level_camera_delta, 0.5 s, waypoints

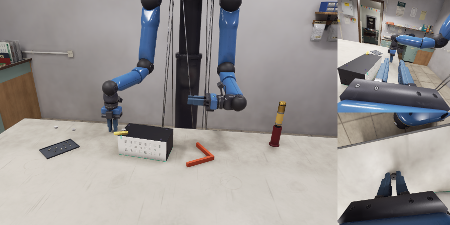R -282 593 1160, -1 100 0, 99 1 -11, 17. L 108 407 1107, -99 -1 12, 12 0 99, 27. Base. Camera 609, 1 39 92, 100 -1 0

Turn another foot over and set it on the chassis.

R515473498495508494495 L501502500464500504496 B500500500
